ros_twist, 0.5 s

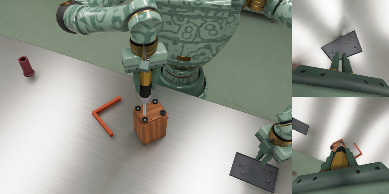R 538 -108 324, 13 5 -99, 38 -92 1, 33. L 579 284 69, 9 -12 -99, 85 53 2, 10. Base. Camera 1066 -32 933, -62 -9 -78, -14 99 0

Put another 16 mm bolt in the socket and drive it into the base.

right_twist: {linear: {x: 0.000, y: 0.000, z: 0.000}, angular: {x: 0.00, y: 0.00, z: 0.00}}
right_gripper: {position: 0.000}
left_twist: {linear: {x: 0.023, y: 0.036, z: -0.060}, angular: {x: 0.16, y: 0.18, z: 0.66}}
left_gripper: {position: 0.010}
cmd_vel: {linear: {x: 0.000, y: 0.000}, angular: {z: 0.000}}
